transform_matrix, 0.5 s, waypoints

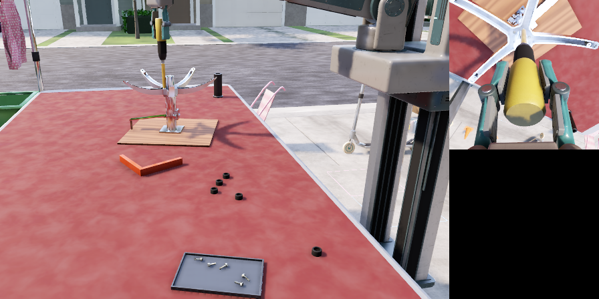R 718 -184 334, 1 0 -100, 60 -80 1, 34. Base. Camera 783 1169 456, -19 -91 -36, -98 20 0
matrix: 0.803 0.595 0.009 0.718 0.595 -0.803 -0.002 -0.184 0.006 0.007 -1.000 0.334; gripper: 0.034
base: 0.000 0.000 0.000

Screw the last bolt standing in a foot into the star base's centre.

matrix: 0.803 0.596 0.009 0.719 0.596 -0.803 -0.002 -0.184 0.006 0.007 -1.000 0.330; gripper: 0.020
